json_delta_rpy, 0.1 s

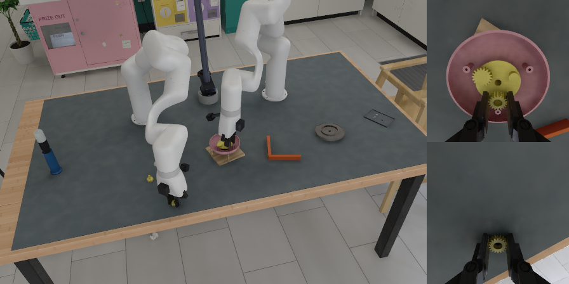R 633 -262 25, 0 0 -100, 65 76 0, 23. L 426 4 79, -4 -4 -100, -71 70 0, 23. Camera 1552 -257 1082, -74 13 -66, 22 97 -6

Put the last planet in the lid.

{"right": {"grip": 0.01}, "left": {"position": {"x": -0.2, "y": -0.2, "z": -1.5}, "rotation": {"roll": 0.6, "pitch": -0.7, "yaw": 0.0}, "grip": 0.00}}
